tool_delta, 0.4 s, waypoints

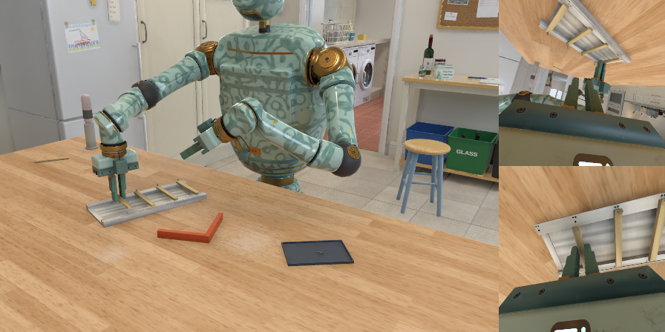R -357 481 1104, 0 100 1, 79 0 61, 11. L -164 361 1118, -77 56 31, -34 4 -94, 13. Base. Camera 1286, 0 33 94, 100 -1 0

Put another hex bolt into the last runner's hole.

R500500502500500500489
